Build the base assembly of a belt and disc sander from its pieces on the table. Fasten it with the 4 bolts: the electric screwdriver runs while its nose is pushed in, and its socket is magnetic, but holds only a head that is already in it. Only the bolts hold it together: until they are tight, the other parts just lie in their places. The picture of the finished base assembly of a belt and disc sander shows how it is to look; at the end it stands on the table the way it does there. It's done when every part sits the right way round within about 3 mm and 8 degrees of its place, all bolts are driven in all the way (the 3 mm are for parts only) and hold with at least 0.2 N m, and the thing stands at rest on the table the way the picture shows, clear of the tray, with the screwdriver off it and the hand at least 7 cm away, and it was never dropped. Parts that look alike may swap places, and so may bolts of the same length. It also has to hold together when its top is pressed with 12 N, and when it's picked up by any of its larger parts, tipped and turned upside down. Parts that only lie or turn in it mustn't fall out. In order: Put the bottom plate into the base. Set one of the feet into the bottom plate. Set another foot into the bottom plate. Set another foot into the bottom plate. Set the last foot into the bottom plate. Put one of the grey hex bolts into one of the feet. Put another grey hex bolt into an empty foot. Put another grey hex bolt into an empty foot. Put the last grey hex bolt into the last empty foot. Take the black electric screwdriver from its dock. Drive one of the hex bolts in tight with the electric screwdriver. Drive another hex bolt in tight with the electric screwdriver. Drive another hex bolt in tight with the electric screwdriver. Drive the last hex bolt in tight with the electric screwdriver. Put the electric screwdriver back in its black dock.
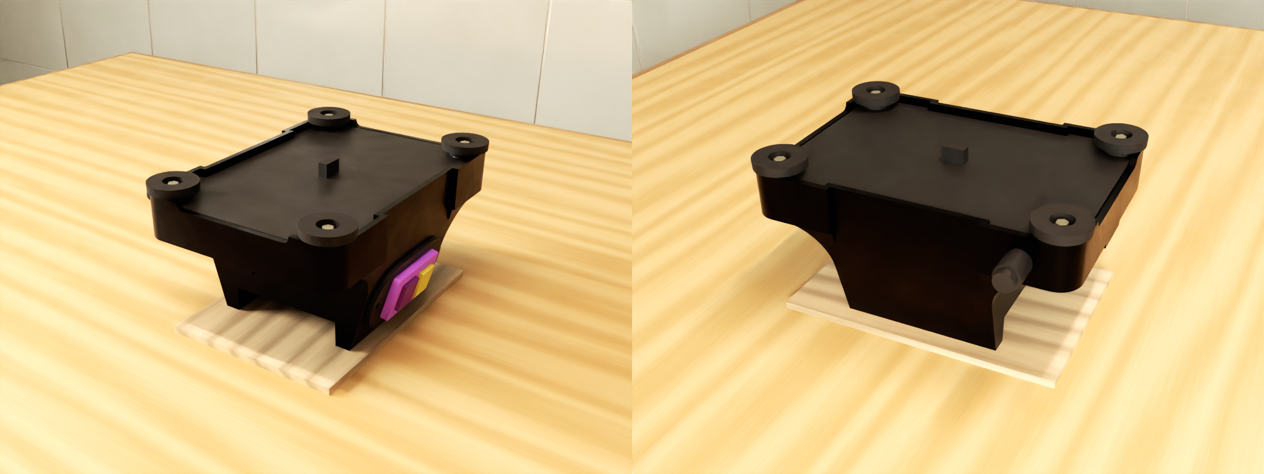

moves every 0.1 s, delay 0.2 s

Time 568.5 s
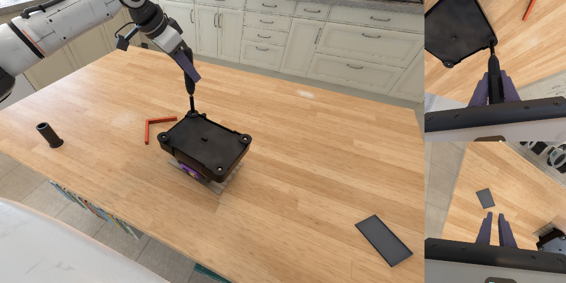C547 R600578280502597525400500506015e630544202 L484580393542586528443501582028e407539320 E525547

L498507501
L498507501
L498507500
hold
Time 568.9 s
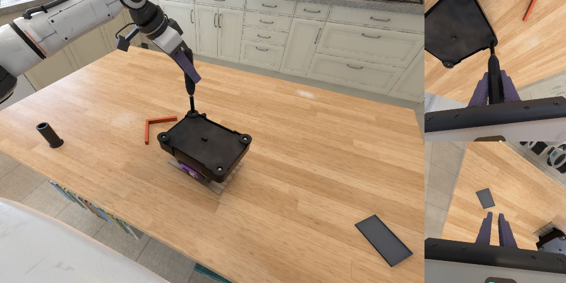C547 R600578280502597525400500506015e630544202 L484581393542586528443501582028e407539320 E525547

L498507499
L499507499500500502500
hold
L500507501
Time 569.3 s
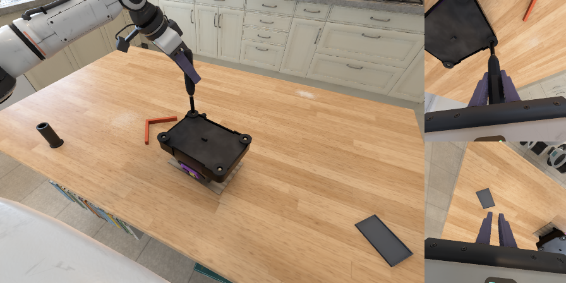C547 R600578280502597525400500506015e630544202 L484581393543586529443501582028e406540320 E525547

hold
L499507502
hold
L498508502
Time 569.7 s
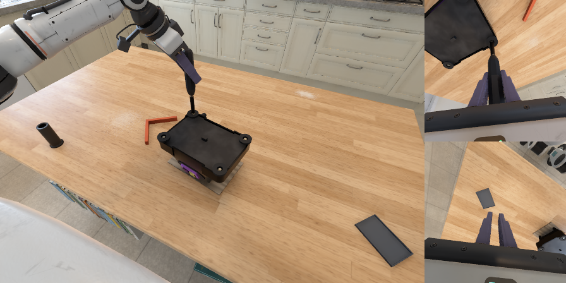C547 R600578280502597525400500506015e630544202 L484581393542586528444500583028e407539320 E525547

L497508502
L497508501
L497508500
hold
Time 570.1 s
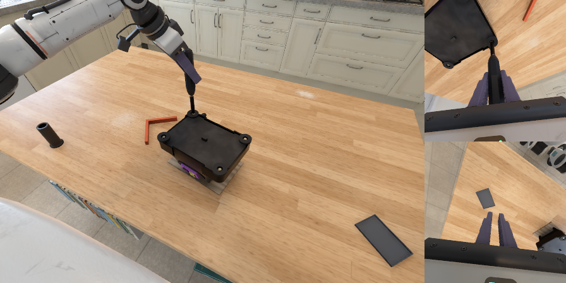C547 R600578280502597525400500506015e630544202 L484581394542586528444501583028e407540321 E525547

L498509499
hold
L499509500
L500510501
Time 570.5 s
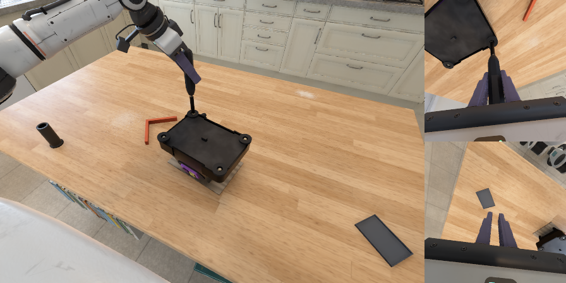C547 R600578280502597525400500506015e630544202 L484581393542586529443500583028e406540320 E525547

hold
L500510502
L499510503
L498510503
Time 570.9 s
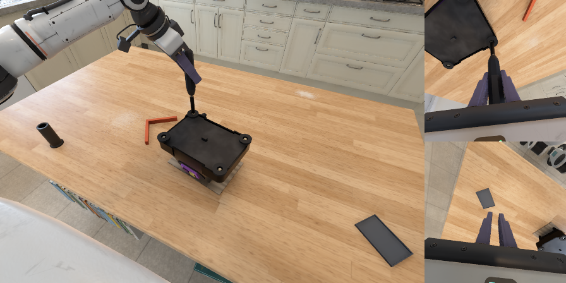C547 R600578280502597525400500506015e630544202 L485581393542586529443500583028e407540321 E525547

L497511502
L497511501
L497511500
hold
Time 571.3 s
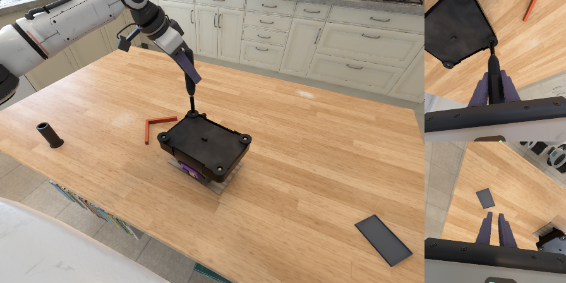C547 R600578280502597525400500506015e630544202 L484581394542586528444501583028e407540321 E525547

L498512501
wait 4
L499513501
hold
hold
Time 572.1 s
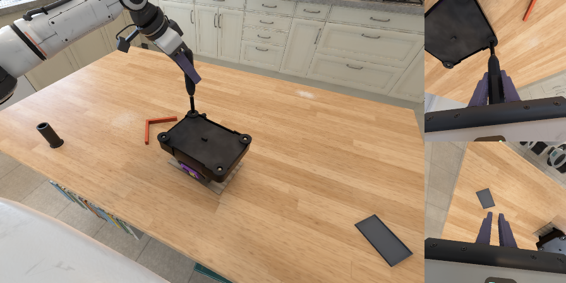C547 R600578280502597525400500506015e630544202 L484581393542586528443501582028e407540321 E525547

L498513501
hold
hold
hold
L498514501
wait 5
L498513501
L498507501
L498498501
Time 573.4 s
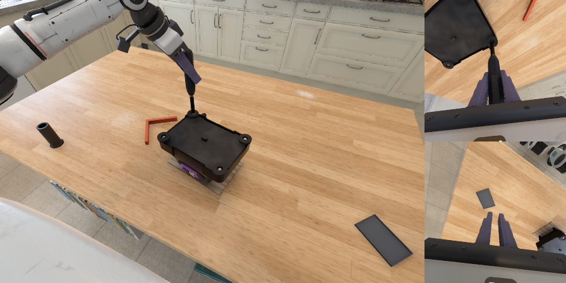C547 R600578280502597525400500506015e630544202 L484581393542586528443500582028e407540321 E525547

L498491500
L498489500e500492500
L500484500
L500484500
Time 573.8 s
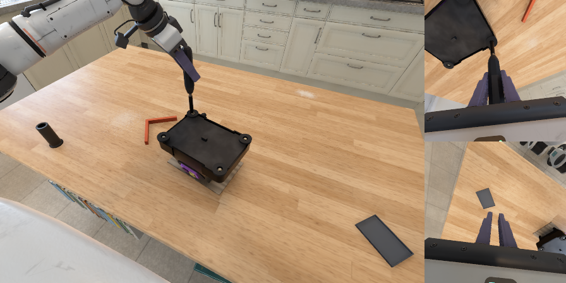C547 R600578280502597525400500506015e630544201 L484579393541587528443500582028e407538320 E525547

L501490500
hold
L500498500
hold
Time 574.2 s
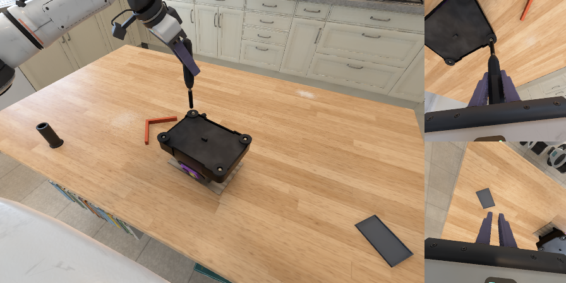C547 R600578280502597525400500506015e630544201 L484575393541587528443500582028e408536321 E525547

hold
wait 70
L499501500500500499500
L498503500500500498500
L498504500500500497500
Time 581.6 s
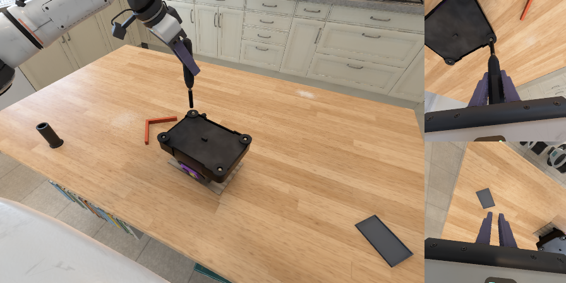C547 R600578280502597525400500506015e630544201 L484575393541587528443500582028e408537320 E525547

L498504500500500497500
L498504500500500498500
L498503500500500498500
L497503500499500497500
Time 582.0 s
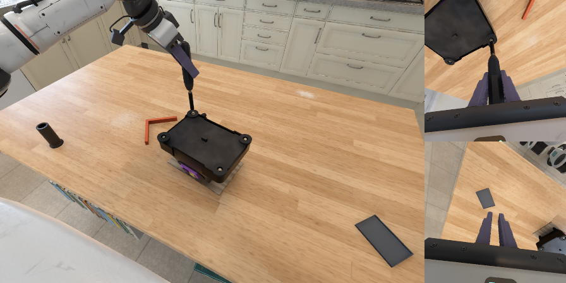C547 R600578280502597525400500506015e630544201 L483577393545585528443503582028e406538319 E525547

L496502500499500496500
L496501500499500496500
L496501500500501497500
L496501500500500497500
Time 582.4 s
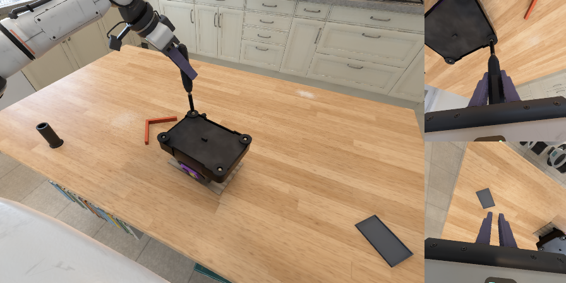C547 R600578280502597525400500506015e630544201 L482578393549583527444507582028e403540318 E525547

L495501501500500496500
L495501500499500496500
L495501500499500496500
hold
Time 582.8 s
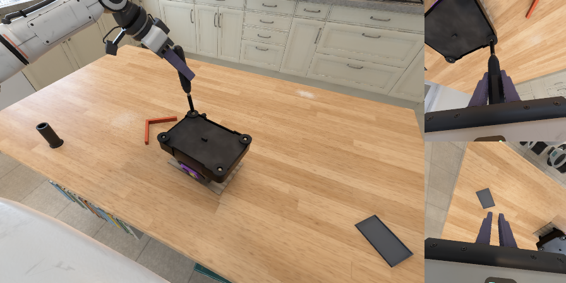C547 R600578280502597525400500506015e630544201 L480580394554580526444510583028e401541316 E525547

L499500500
L501500500
L502500499
L503500499
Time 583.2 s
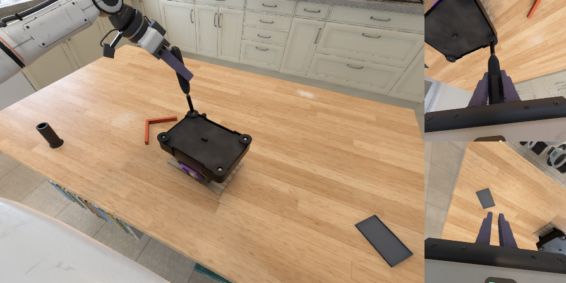C547 R600578280502597525400500506015e630544201 L479580394555579526445511583028e400542316 E525547

L503499499
L503499500
L504499500500500500500
L505500500501500502500
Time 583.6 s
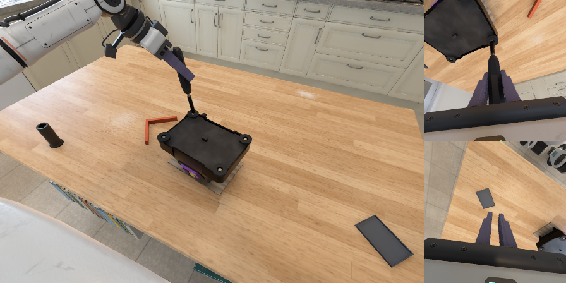C547 R600578280502597525400500506015e630544202 L480580394555579526445511583028e401542316 E525547

L505500499501500503500
L506500499501500503500
L506500499501500503500
L506500499501500503500
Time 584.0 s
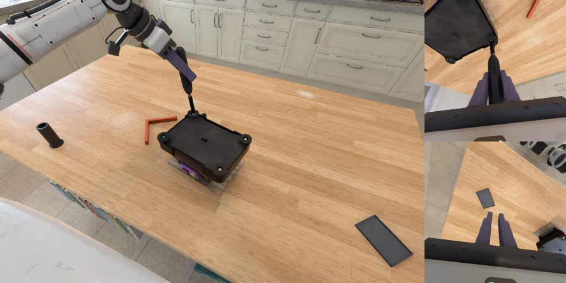C547 R600578280502597525400500506015e630544202 L482580393550582527444507582028e403541318 E525547

L505500499501500502500
L505500499500500502500
L506500500500500503500
L506500500500500503500
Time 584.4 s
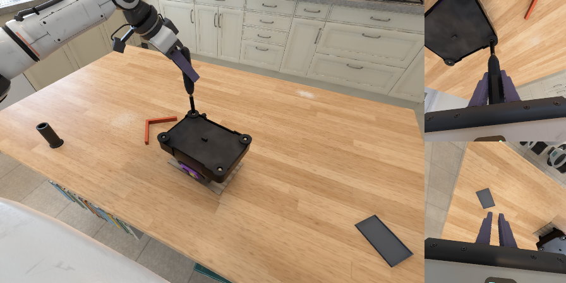C547 R600578280502597525400500506015e630544202 L484580393546585528444503583028e405540319 E525547

L506500499501500503500
L505501499501500503500
L505501499501500503500
L505501500501500503500
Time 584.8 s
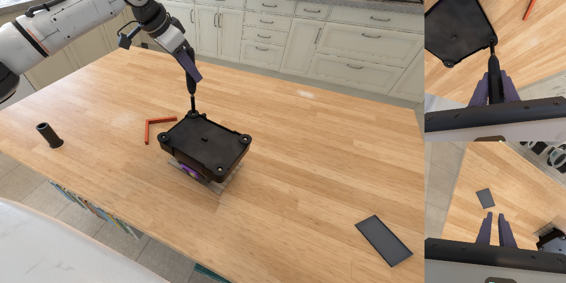C547 R600578280502597525400500506015e630544202 L486580393540587528443499582028e409539321 E525547

L505501500501500503500
L505501500500500503500
L505501500501500503500
L505501499501500503500
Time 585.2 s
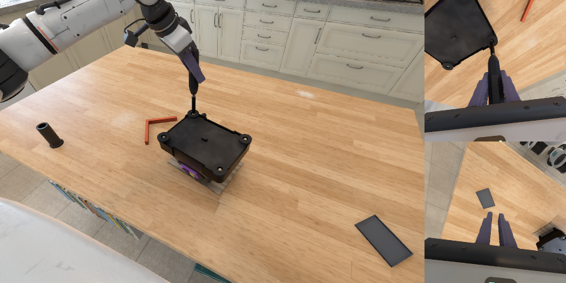C547 R600578280502597525400500506015e630544202 L488580393534589529444495582028e413538323 E525547

L505501499501500503500
L505501500501500503500
L503502500
L501502500500500500500
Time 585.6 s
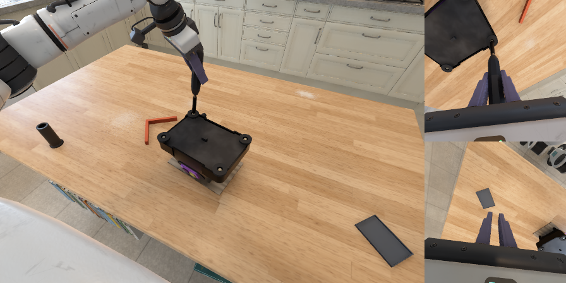C547 R600578280502597525400500506015e630544202 L490581392529591530444491582028e416537324 E525547

L498502501500500498500e496498499
L496502501500500497500
L495501501500500497500
L495502502500500497500
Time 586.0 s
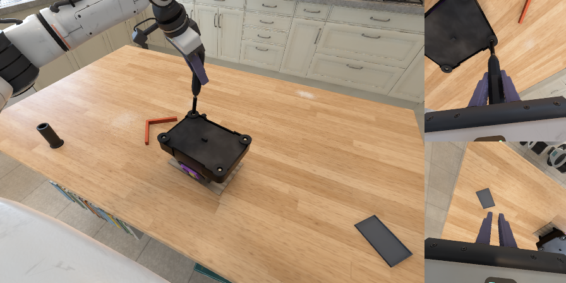C547 R600579280502597525400500506015e630544201 L489582392530591530444491582028e415537324 E525547

L495502502499500497500
L494502501499500497500
L494502501500500497500
L494502501500500498500
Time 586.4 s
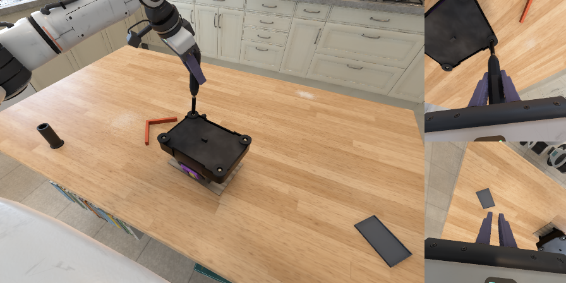C547 R600579280502597525400500506015e630544201 L487581393534589529444495582028e412538323 E525547

L494502501500500498500
L493502502499500498500
L493502502499500498500
L493503501500500498500
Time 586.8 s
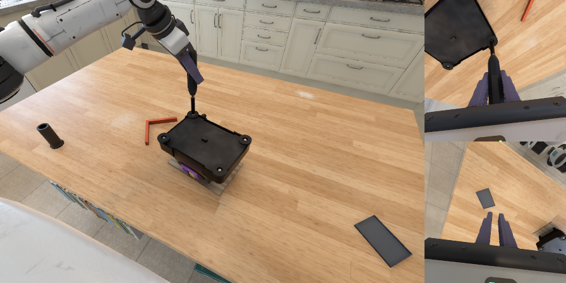C547 R600579280502597525400500506015e630544201 L486581393539588528444498583028e409539321 E525547

L494503501500500499500
L496502501500500499500
L498503501
hold
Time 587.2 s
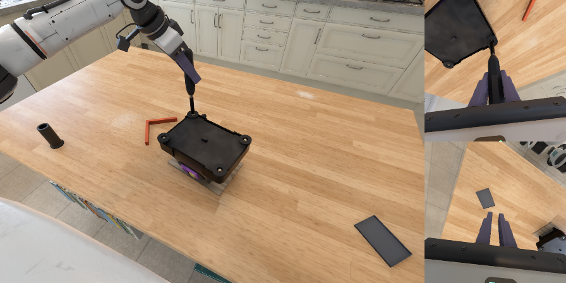C547 R600579280502597525400500506015e630544201 L484581393542586528444501583028e407539320 E525547

L499504501
L499506501
L499507501
L498508501
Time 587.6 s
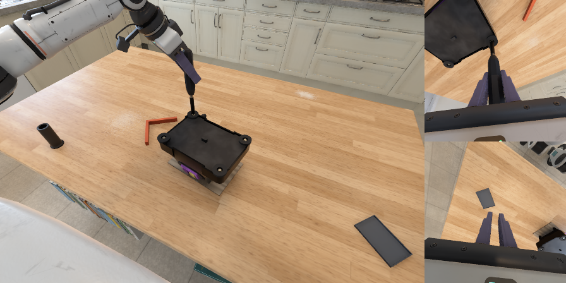C547 R600579280502597525400500506015e630544201 L484581393542586528444501583028e407540320 E525547

hold
L497507500
hold
L498507500
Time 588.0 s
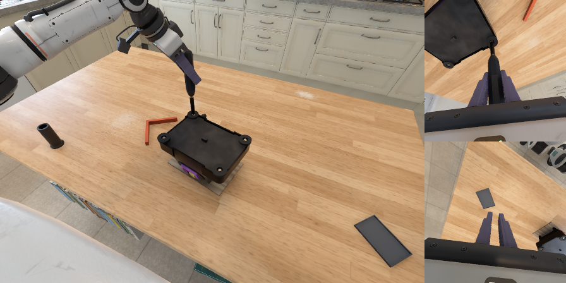C547 R600579280502597525400500506015e630544201 L484582393543586528444501583028e407540320 E525547

L499508500
L500508500
hold
L500508501
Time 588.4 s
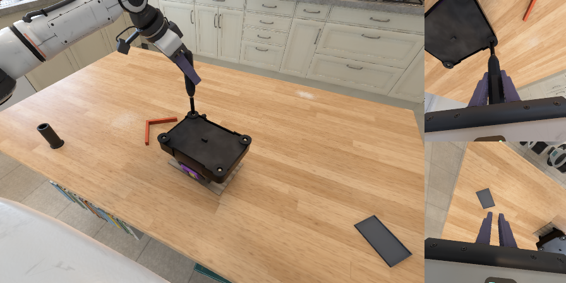C547 R600579280502597525400500506015e630544202 L484582393542586529444500583028e407540320 E525547

L499508502
L499508503
L498508503
L497509502
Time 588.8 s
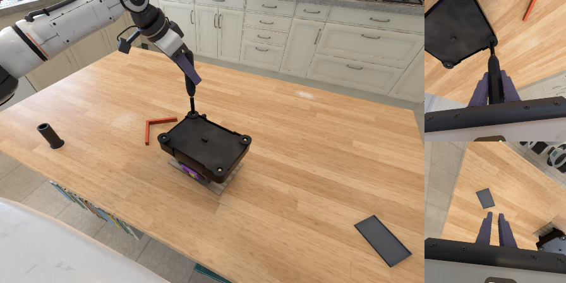C547 R600579280502597525400500506015e630544202 L484582394542586528444501583028e407540321 E525547

L497509501
L497509500
hold
L498509499
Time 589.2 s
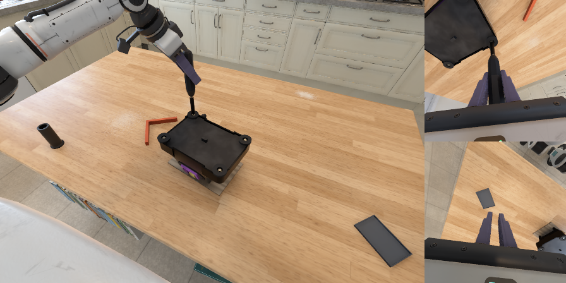C547 R600579280502597525400500506015e630544202 L484582393543586528444501583028e407540320 E525547

L499510499
L500510500
L500510501
L500510502
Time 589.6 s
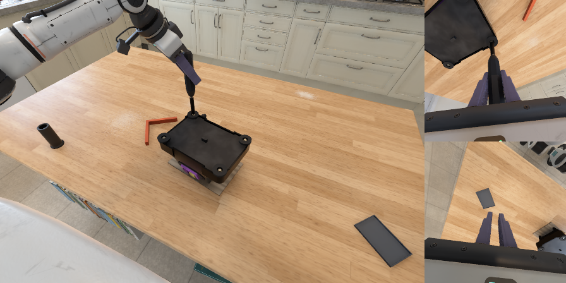C547 R600579280502597525400500506015e630544202 L484582393542586529444500583028e406540320 E525547

hold
L499511503
L498511502
L497511502
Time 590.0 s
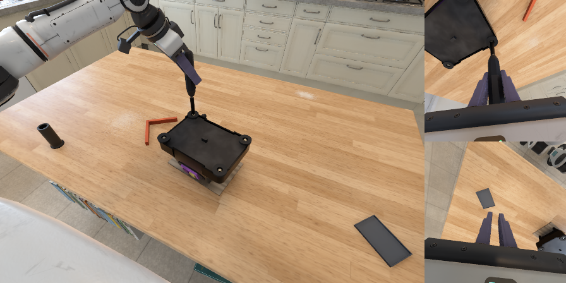C547 R600579280502597525400500506015e630544202 L484582394542586528444501583028e407540321 E525547

L497511501
hold
L498512501
L499512501
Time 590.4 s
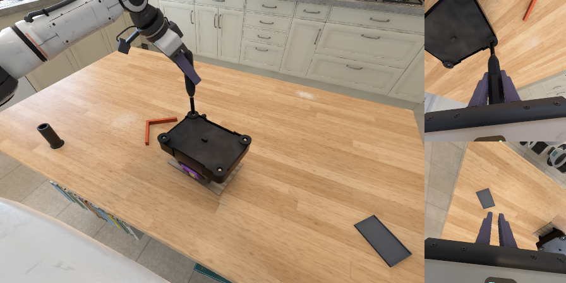C547 R600579280502597525400500506015e630544202 L484582394543586528444501583028e407540320 E525547

hold
hold
L499513501
hold
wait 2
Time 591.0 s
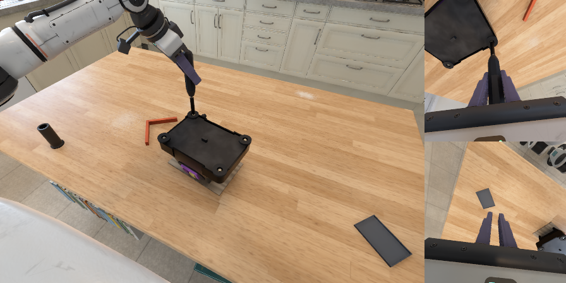C547 R600579280502597525400500506015e630544202 L484582394542586528444501583028e407540321 E525547

L498514501
hold
hold
hold
hold
L499515501
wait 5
L499513501
L498505501
L498497501
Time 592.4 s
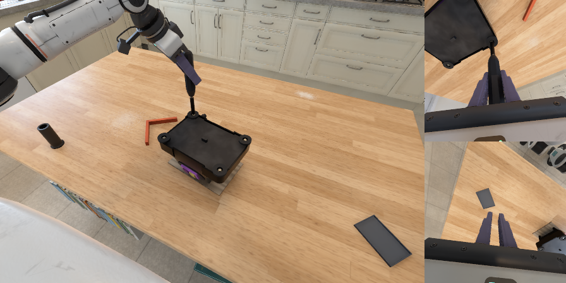C547 R600579280502597525400500506015e630544202 L484582394542586529444500583028e407540321 E525547

L498491501
L498489500
L500484500
L501485500
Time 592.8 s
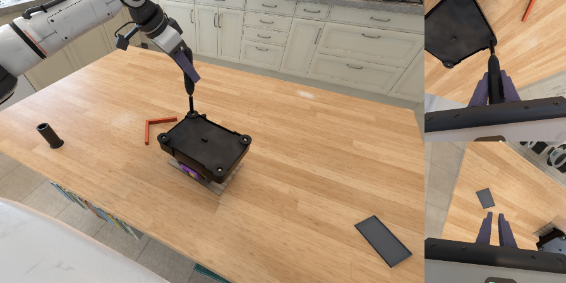C547 R600579280502597525400500506015e630544201 L484579393541587528444500583028e407539320 E525547

L501491500
hold
hold
hold
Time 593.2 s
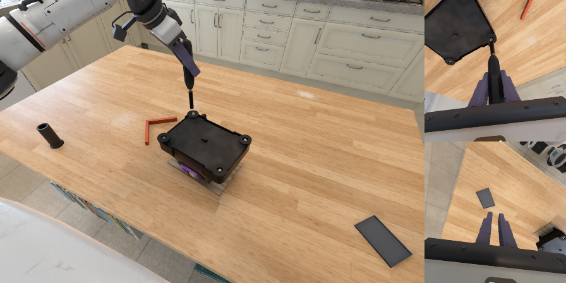C547 R600579280502597525400500506015e630544201 L484576393542587528444500583028e408538321 E525547

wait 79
L499500500
L498502500500500499500
L498504500500500498500
L498504499500500497500
L497504499500500497500
